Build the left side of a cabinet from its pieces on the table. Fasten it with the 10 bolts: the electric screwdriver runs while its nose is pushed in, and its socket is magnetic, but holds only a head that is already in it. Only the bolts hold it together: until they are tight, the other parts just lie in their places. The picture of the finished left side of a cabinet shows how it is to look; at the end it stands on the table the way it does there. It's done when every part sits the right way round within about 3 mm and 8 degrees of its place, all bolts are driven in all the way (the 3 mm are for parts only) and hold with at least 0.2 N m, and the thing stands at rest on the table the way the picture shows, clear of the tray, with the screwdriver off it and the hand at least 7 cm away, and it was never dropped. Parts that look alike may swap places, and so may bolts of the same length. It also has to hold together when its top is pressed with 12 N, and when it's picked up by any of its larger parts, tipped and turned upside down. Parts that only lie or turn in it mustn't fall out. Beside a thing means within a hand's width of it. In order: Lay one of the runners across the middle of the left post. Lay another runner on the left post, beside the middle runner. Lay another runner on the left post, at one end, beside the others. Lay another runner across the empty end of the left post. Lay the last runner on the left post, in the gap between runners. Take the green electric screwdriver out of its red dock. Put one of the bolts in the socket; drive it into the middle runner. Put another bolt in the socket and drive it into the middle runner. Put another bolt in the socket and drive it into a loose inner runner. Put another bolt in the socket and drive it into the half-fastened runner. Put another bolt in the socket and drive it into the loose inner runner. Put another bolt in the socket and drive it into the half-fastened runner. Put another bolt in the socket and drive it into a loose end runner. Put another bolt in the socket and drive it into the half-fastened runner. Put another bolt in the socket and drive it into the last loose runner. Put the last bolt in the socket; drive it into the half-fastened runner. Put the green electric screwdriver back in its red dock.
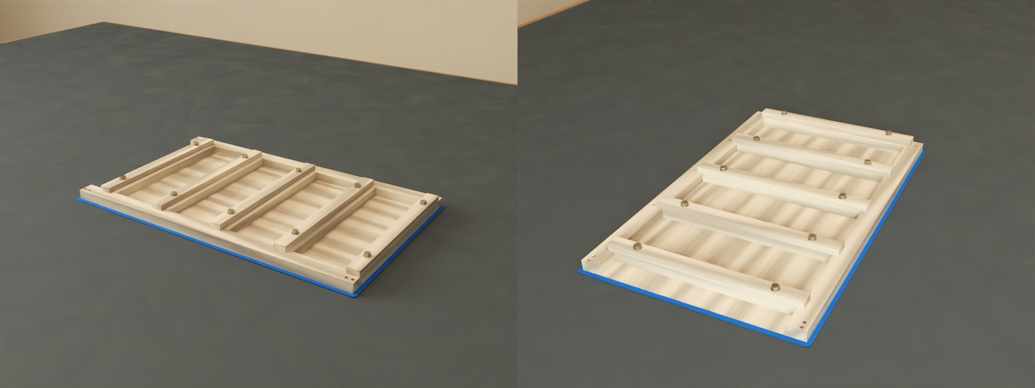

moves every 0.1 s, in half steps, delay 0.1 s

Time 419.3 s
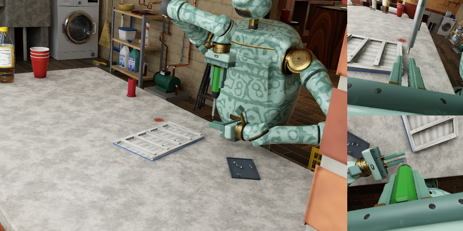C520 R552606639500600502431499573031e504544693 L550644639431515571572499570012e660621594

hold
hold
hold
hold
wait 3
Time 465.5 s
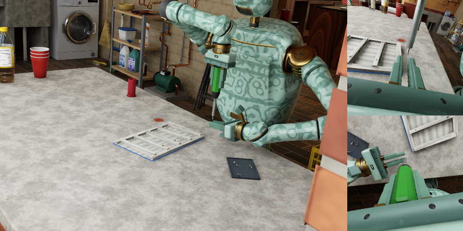C520 R552607640500600502431499573031e503546693 L551644640432515571572500569012e657613590

hold
hold
hold
hold
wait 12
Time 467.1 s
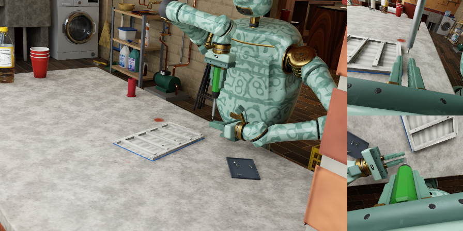C520 R552607640500600502431499573031e503546693 L551644640432515571572500569012e657613590

hold
hold
hold
hold
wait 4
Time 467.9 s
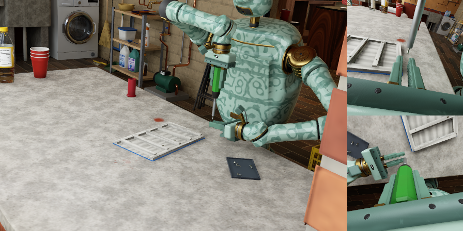C520 R552607640500600502431499573031e503546693 L551644640432515571572500569012e657613590

hold
R498496502 L502498498
R486494501 L509500489
R470498498 L509502482498500496503
R448510495 L487508475487502487500
R427524492500500502500 L458512470477504479493
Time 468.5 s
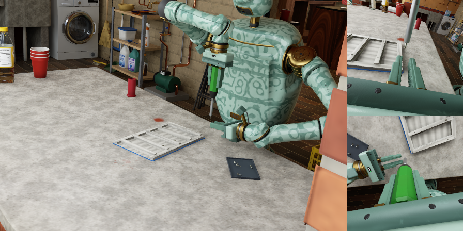C520 R548607639500600502431499573031e500547695 L552645637432518571572499569015e656610589

R419534492 L434512471471504475500
R426540496 L425512476466506472495
R446544497 L425514480466506470500
R466544498 L431518480468506472500
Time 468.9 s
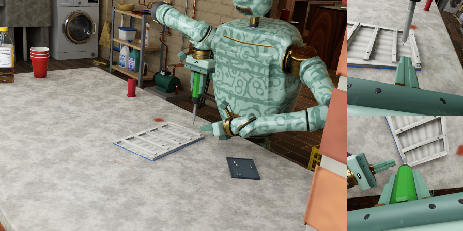C520 R531616637500600502431498573031e493553699 L537648630442546567575500566000e635600582

R484534501 L445524483473504477500
R496522502498498500500 L463528490481502485500
R502510502 L482526495e462492504
L496520498496500498500
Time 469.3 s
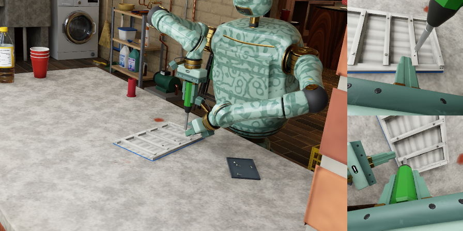C520 R528623637500600501431499572031e492556699 L526654627452565559577499564000e620594582

L500510500
L502502502500500500500
hold
hold
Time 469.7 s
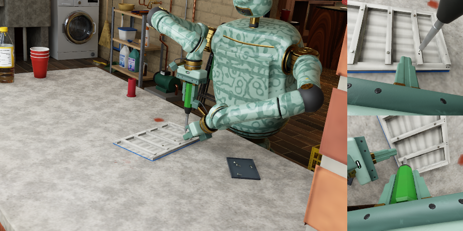C520 R528623637500600501431499572031e492556699 L526656627453566559577499564000e619594582

hold
hold
hold
L500498500
hold
